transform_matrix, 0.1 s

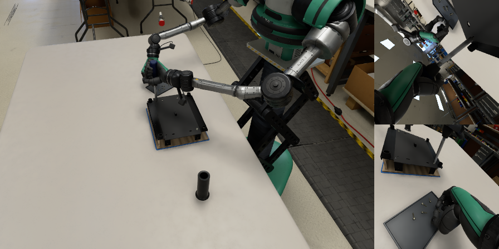R 442 -325 15, -11 17 -98, 77 64 2, 0, tips 18 36 106, 18 58 108, 6 43 74, -10 41 66, -21 39 60. L 572 -185 186, 89 -44 -9, 45 88 12, 0, tips 35 -64 103, 20 -38 67, 5 -37 67, -9 -33 63, -22 -31 60. Base. Camera 865 750 819, -36 -64 -68, -88 48 1
right matrix: -0.628 0.770 -0.113 0.442 0.751 0.637 0.172 -0.325 0.205 0.023 -0.979 0.015; gripper: 0.000; thumb: 0.018 0.036 0.106; index: 0.018 0.058 0.108; middle: 0.006 0.043 0.074; ring: -0.010 0.041 0.066; little: -0.021 0.039 0.060
left matrix: -0.023 0.450 0.893 0.572 0.145 0.885 -0.442 -0.185 -0.989 0.120 -0.086 0.186; gripper: 0.000; thumb: 0.035 -0.064 0.103; index: 0.020 -0.038 0.067; middle: 0.005 -0.037 0.067; ring: -0.009 -0.033 0.063; little: -0.022 -0.031 0.060
base: 0.000 0.000 0.000

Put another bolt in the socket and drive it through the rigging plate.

right matrix: -0.627 0.770 -0.114 0.443 0.751 0.637 0.172 -0.325 0.205 0.022 -0.978 0.015; index: 0.018 0.057 0.108; ring: -0.010 0.040 0.066
left matrix: -0.010 0.448 0.894 0.571 0.147 0.885 -0.442 -0.184 -0.989 0.127 -0.075 0.180; thumb: 0.035 -0.065 0.102; index: 0.021 -0.045 0.058; middle: 0.005 -0.046 0.058; ring: -0.011 -0.044 0.054; little: -0.023 -0.042 0.046
